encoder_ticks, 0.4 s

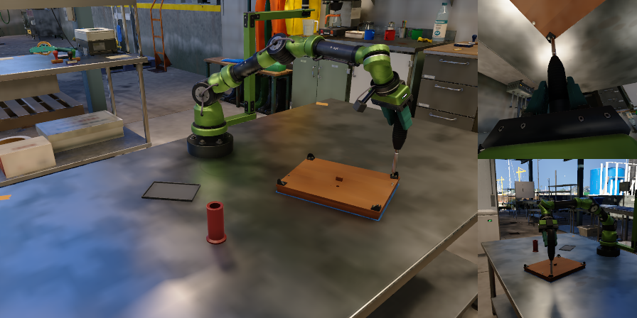R joints -28 56 -43 46 -81 -99 125, 578 240 198, 10 55 -83, -99 17 -1, 38. Camera 1079 -730 534, -71 57 -40, 63 78 -2
1726,2686,1559,2572,1123,925,3475,38

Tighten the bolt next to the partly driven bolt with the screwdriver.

1723,2684,1558,2585,1124,930,3463,28
